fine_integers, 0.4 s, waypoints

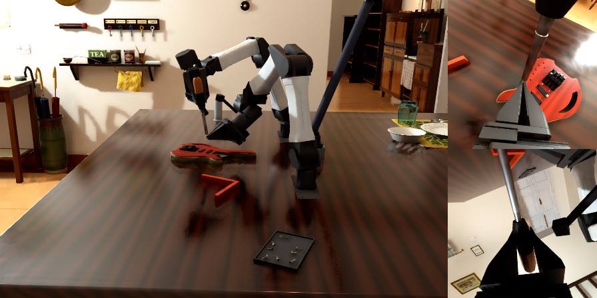R 398 90 983, -23 96 -14, -96 -21 17, 29. L 369 76 855, 72 27 -64, 34 -94 -2, 1. Camera 263 1599 1262, 4 -96 -28, -100 -4 1
39832,8952,98272,-14182,13278,14168,2934,36925,7580,85540,-26698,-4518,-12449,139

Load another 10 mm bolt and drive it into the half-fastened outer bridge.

39813,8905,97866,-14182,13132,14084,1947,36906,7574,85573,-26681,-4623,-12380,0
